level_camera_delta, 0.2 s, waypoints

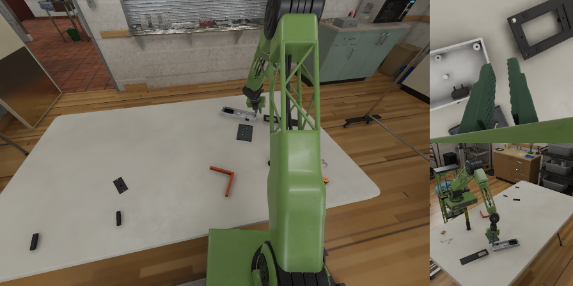R 298 679 892, 37 90 25, 89 -26 -36, 17. Base. Head 2 48. Camera 747, 0 74 67, 100 0 0

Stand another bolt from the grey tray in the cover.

R491499494495476488501 B500500500
